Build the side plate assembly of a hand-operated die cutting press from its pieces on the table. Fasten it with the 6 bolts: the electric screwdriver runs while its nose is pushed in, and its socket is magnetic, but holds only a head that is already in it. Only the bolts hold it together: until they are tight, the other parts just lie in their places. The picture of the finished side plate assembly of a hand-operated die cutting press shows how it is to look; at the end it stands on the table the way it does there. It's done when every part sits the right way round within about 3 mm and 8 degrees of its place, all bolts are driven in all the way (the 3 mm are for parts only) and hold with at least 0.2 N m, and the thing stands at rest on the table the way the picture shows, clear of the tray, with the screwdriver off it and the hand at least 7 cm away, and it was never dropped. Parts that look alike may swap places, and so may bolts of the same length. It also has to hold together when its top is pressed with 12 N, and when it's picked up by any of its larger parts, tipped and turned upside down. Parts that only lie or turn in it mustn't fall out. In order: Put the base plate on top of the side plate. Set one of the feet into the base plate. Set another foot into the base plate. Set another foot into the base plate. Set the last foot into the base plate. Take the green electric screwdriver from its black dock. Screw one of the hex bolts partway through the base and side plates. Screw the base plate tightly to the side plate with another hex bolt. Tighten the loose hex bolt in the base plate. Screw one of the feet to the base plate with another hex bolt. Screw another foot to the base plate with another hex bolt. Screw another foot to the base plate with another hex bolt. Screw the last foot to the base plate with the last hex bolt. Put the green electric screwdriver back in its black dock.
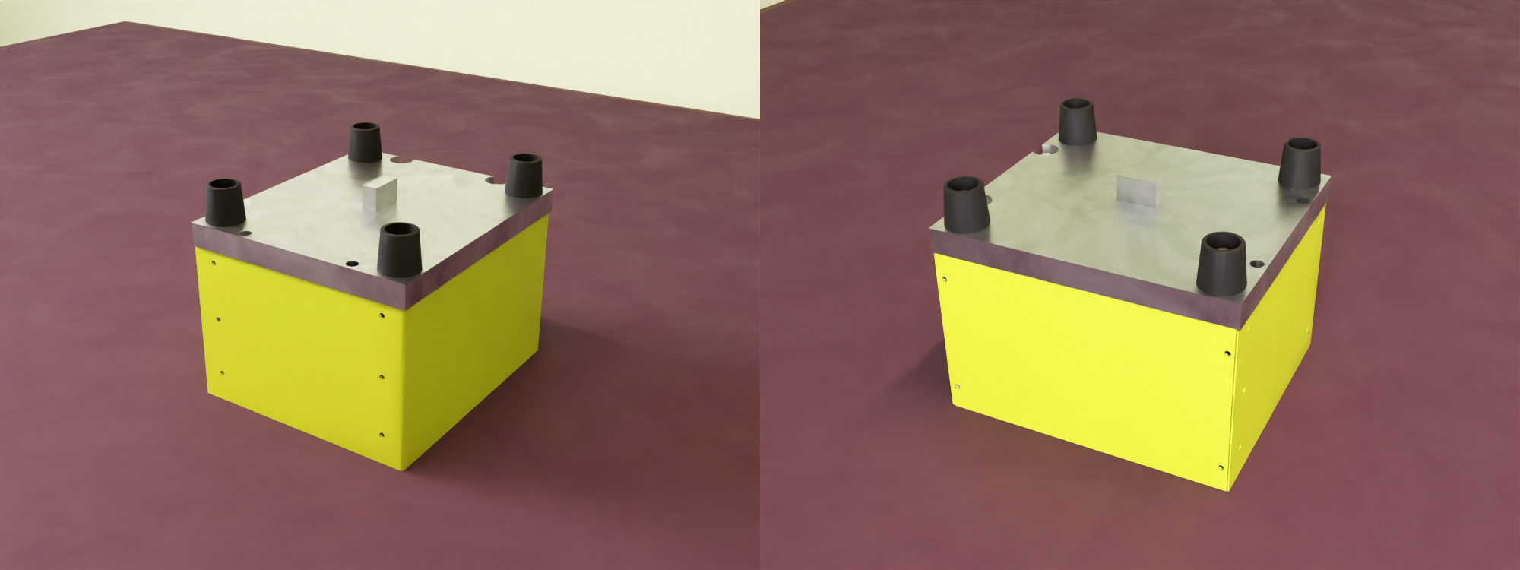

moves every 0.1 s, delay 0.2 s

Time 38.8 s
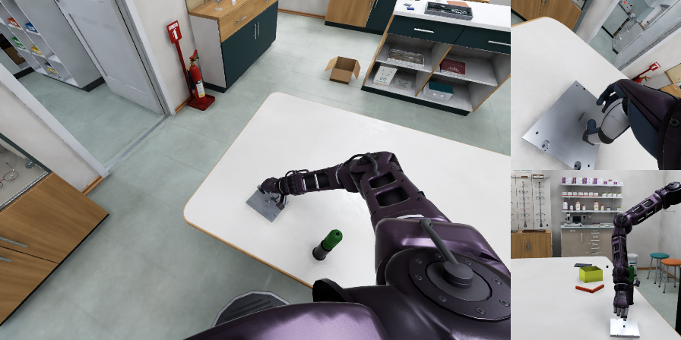C553 R512683353499600500423500563018t514518590i514560591m505537562r492534556l482533550e562588312 E482554

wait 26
R499501499
R499504499
R499507499501501500500
R500508499
R500507498
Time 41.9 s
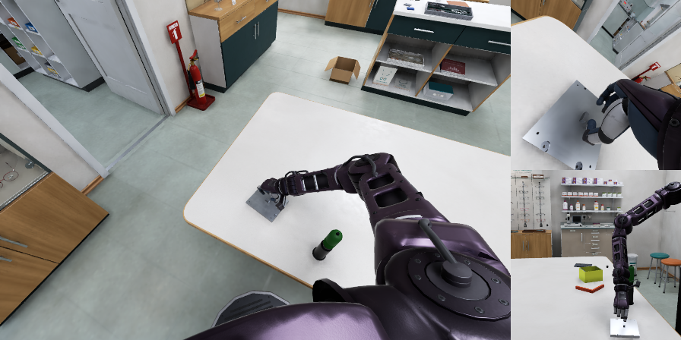C553 R512685353499600500423499564018t514518590i514560591m505537562r492534556l482533550e561589311 E482554

R500505498
R499503499
hold
hold
